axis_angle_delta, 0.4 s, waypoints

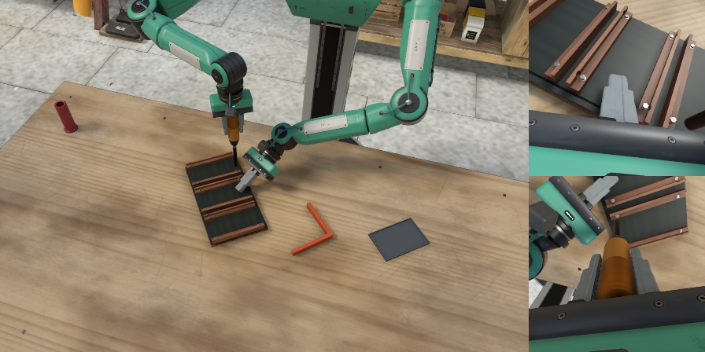R 549 -168 209, 0 1 -100, 51 -86 0, 33. L 615 -129 30, 73 -46 -51, -54 -84 0, 0. Base. Camera 1411 192 1122, -61 -19 -77, -30 95 0

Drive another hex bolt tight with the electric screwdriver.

right position: 0.9 0.3 -0.6; gripper: 2.3
left position: -0.1 0.2 -1.1; rotation: 0.56 0.83 0.07 1.4; gripper: 0.3
